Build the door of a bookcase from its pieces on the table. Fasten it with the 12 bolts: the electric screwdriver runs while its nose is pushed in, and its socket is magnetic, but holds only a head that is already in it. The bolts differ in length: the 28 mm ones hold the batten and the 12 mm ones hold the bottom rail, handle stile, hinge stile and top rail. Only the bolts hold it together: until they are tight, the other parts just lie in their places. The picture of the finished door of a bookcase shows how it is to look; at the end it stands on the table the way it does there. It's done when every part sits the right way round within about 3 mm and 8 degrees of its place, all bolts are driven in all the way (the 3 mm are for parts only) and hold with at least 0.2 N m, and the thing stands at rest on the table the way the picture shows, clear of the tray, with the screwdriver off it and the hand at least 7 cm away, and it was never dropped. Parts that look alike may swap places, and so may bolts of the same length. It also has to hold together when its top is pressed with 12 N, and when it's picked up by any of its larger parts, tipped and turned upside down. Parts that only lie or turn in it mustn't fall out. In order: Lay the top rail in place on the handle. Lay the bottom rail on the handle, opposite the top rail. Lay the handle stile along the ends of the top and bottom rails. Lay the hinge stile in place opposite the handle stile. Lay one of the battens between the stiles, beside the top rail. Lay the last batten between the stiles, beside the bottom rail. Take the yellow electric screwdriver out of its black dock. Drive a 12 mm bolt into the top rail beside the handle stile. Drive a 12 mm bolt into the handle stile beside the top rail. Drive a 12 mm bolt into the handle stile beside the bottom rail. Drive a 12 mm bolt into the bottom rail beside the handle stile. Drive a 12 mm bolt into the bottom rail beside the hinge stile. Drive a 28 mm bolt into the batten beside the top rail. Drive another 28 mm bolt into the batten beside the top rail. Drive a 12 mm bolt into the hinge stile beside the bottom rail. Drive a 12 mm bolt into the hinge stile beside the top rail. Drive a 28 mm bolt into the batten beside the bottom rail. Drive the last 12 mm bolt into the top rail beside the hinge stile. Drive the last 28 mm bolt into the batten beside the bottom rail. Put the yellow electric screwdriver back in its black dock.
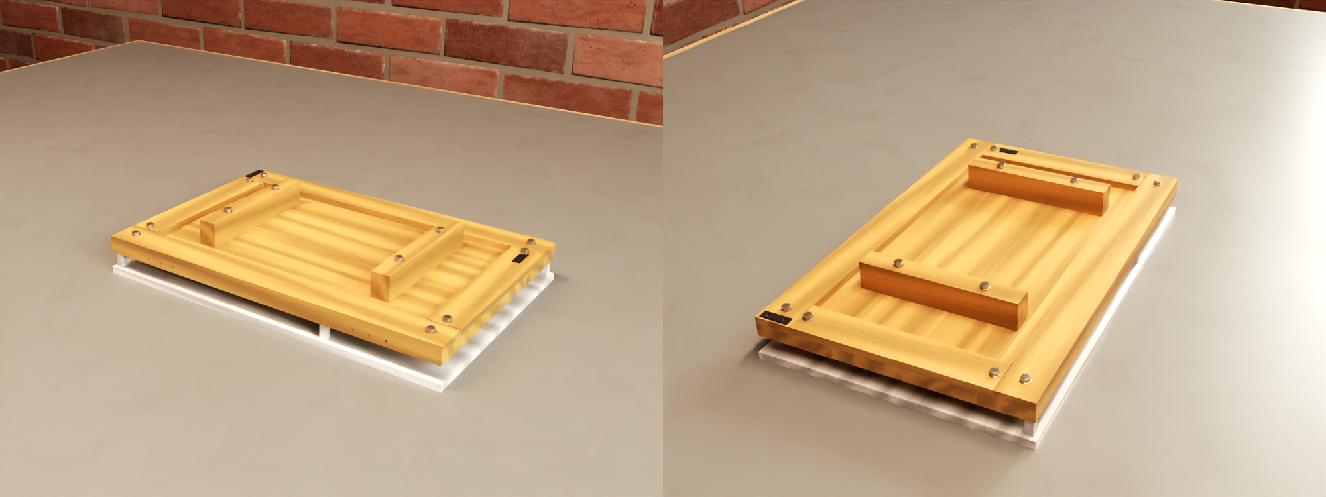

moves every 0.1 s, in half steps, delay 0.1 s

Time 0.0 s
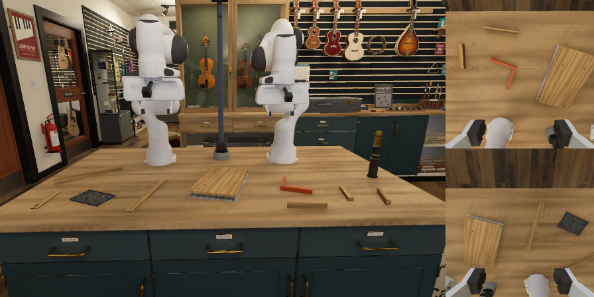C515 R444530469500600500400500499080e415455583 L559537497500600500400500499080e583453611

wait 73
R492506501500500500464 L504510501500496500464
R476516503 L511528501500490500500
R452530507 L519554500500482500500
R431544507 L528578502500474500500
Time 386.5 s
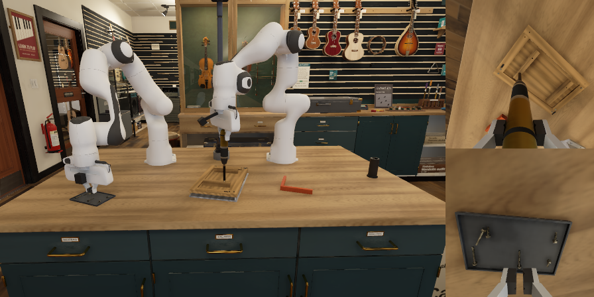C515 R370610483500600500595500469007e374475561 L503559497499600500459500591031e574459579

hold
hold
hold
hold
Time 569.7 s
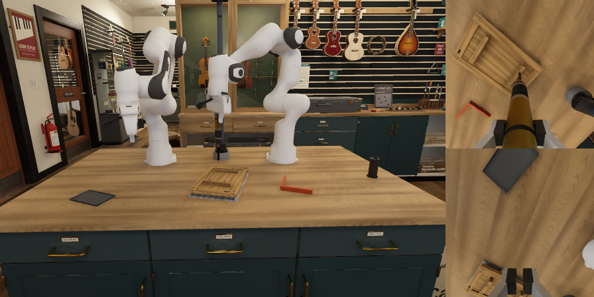C515 R407564508500600500465499594007e427455609 L497549540499600500459500591031e584453610

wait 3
L502500499
L504504501
L508510504
L506512505
L503510501
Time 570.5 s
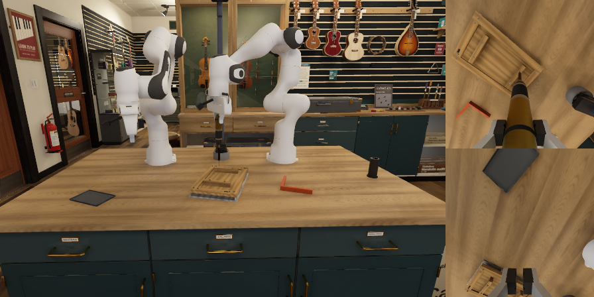C515 R407564508500600500465499594007e427455609 L498551541499600500459500591031e584453610

L500506500
L500506500
L500504500
L502504499
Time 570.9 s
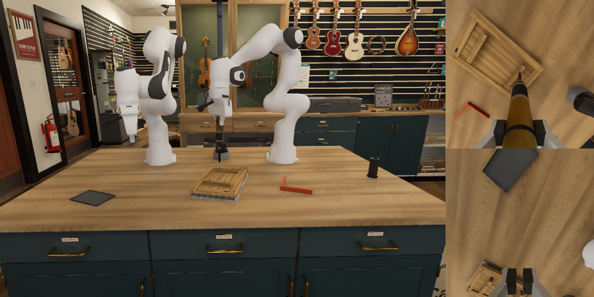C515 R407564508500600500465499594007e427455609 L498552541499600500459500591031e584453610

hold
hold
L501504502
hold
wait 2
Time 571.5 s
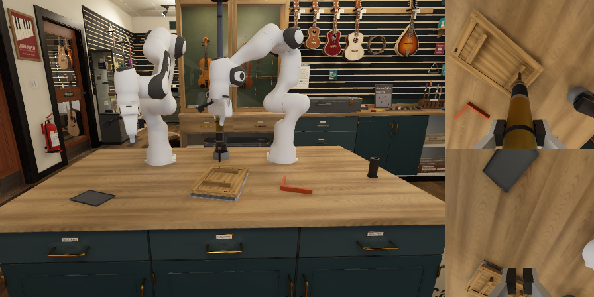C515 R407564508500600500465499594007e427455609 L498552541499600500459500591031e584453610

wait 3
L500498500
L500494500
hold
L500496500
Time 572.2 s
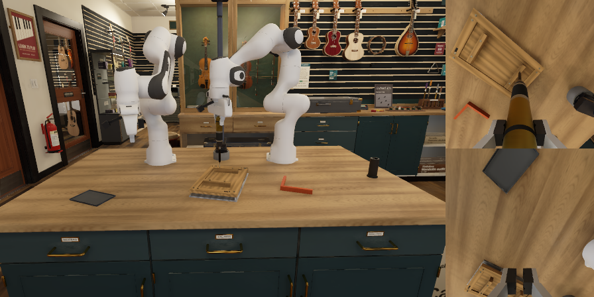C515 R407564508500600500465499594007e427455609 L498552541499600500459500591031e584453610

hold
L500500500
L500504500
L500506500
hold
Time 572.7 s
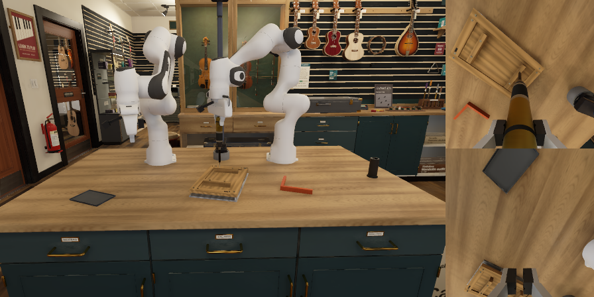C515 R407564508500600500465499594007e427455609 L498553541499600500459500591031e584453609

hold
hold
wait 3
L500504500
L500510500
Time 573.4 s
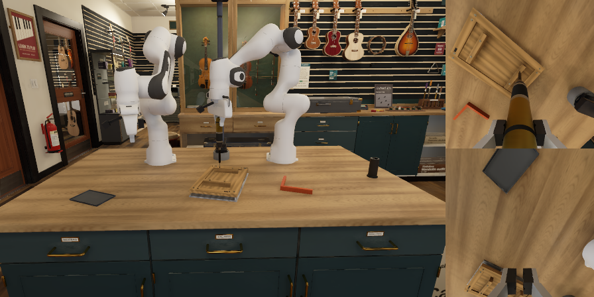C515 R407564508500600500465499594007e427455609 L498553541499600500459500591031e584453609

L500512500
L500512500
L500512500
L500512500
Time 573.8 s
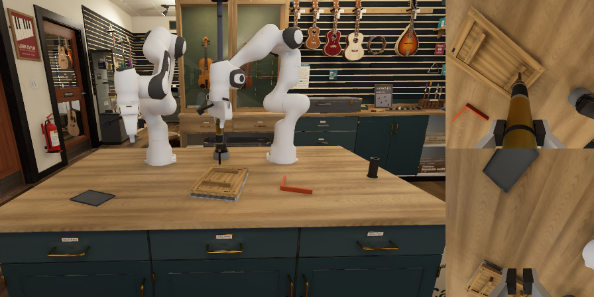C515 R407564508500600500465499594007e427455609 L498556541499600500459500591031e583453608

L500510500
L503510501
L503512501
hold
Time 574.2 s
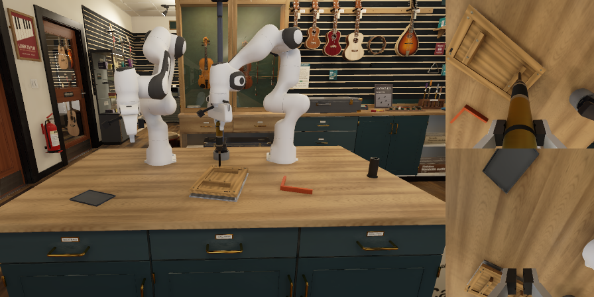C515 R407564508500600500465500594007e427455609 L498558541498600500459500591031e582453607

L500510500
hold
hold
L503508501
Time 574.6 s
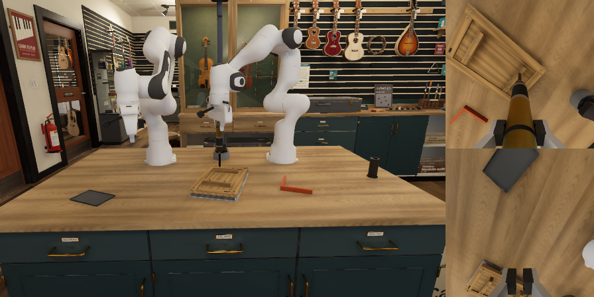C515 R407564508500600500465500594007e427455609 L498558541499600500459500591031e582453607

L503510501
hold
L501510502
hold
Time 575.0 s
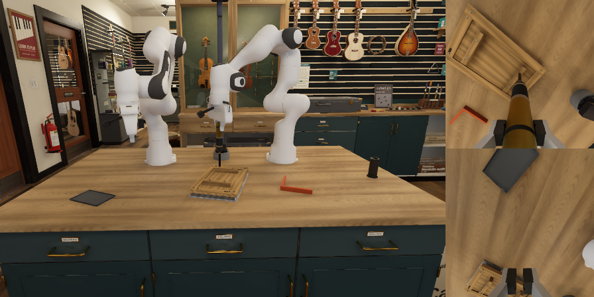C515 R407564508500600500465500594007e427455609 L498559541498600500459500591031e582453607

L503512501
hold
hold
L501510502
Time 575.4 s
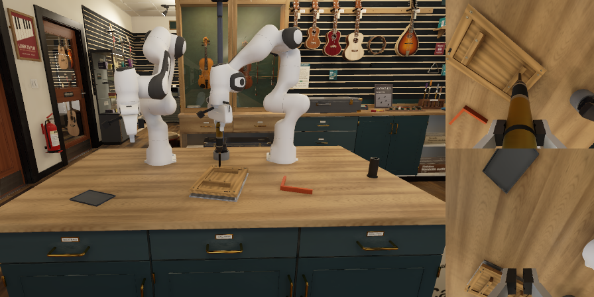C515 R407564508500600500465500594007e427455609 L498559541498600500459500591031e582453607

hold
hold
hold
hold
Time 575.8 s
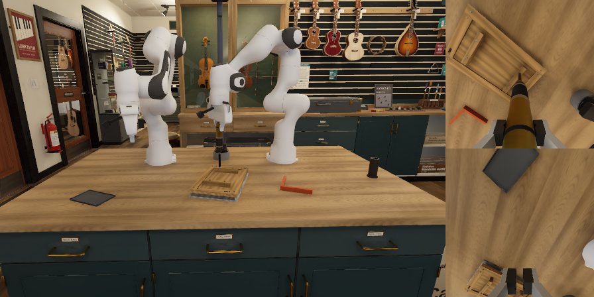C515 R407564508500600500465500594007e427455609 L498559541498600500459500591031e582453606

hold
hold
L503510501
L503510501
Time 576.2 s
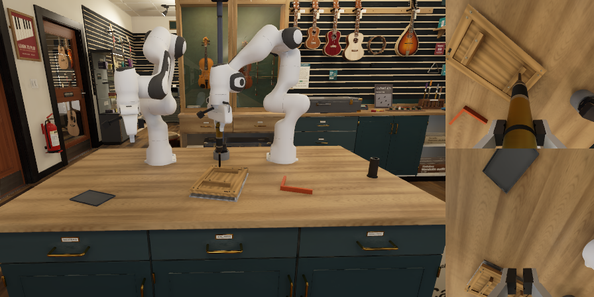C515 R407564508500600500465500594007e427455609 L498559541498600500459500591031e582453606

hold
L503510501
hold
hold
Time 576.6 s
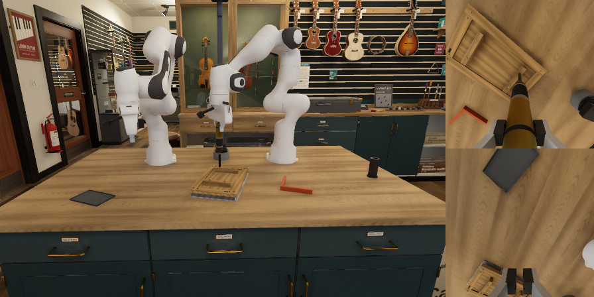C515 R407564508500600500465500594007e427455609 L498559541498600500459500591031e582453606

hold
L503510501
L503510501
hold
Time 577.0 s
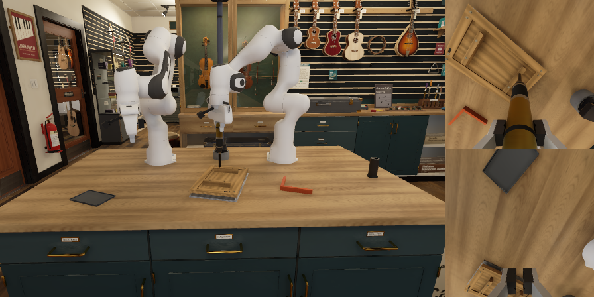C515 R407564508500600500465500594007e427455609 L498559541498600500459500591031e582453606

L503510501
L503512501
hold
hold
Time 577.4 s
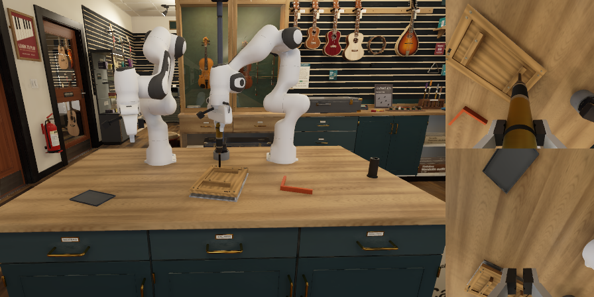C515 R407564508500600500465500594007e427455609 L498560541498600500459500591031e582453606

hold
hold
hold
hold
